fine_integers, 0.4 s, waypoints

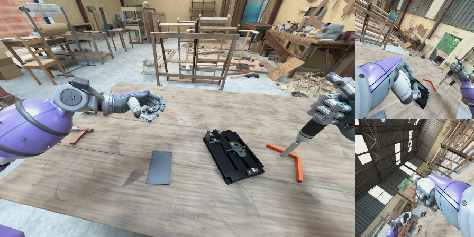R 436 -232 373, -18 97 15, 98 16 14, 0, tips 54 100 78, 22 37 60, 5 32 57, -11 29 52. L 442 111 286, -25 -87 -42, -96 29 -4, 5, tips 18 -33 106, 18 -62 108, 6 -43 74, -10 -40 66. Base. Head 10 42. Camera 181 15 518, 73 13 -67, 18 -98 0
43642,-23206,37259,-9027,-12568,-12470,0,5407,9956,7772,2201,3655,6021,535,3245,5738,-1119,2932,5242,44229,11114,28648,12306,-17114,8389,514,1808,-3256,10632,1807,-6203,10782,586,-4337,7367,-978,-4046,6556,0,0,0,1779,7342

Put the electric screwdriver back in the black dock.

43654,-23170,37244,-9083,-12626,-12426,0,5397,9957,7777,2188,3761,5961,543,3598,5673,-1166,3167,5030,44163,11101,28635,12261,-17043,8423,535,1814,-3263,10632,1828,-6099,10761,577,-4388,7349,-976,-4045,6566,-172,-3861,0,1732,7325
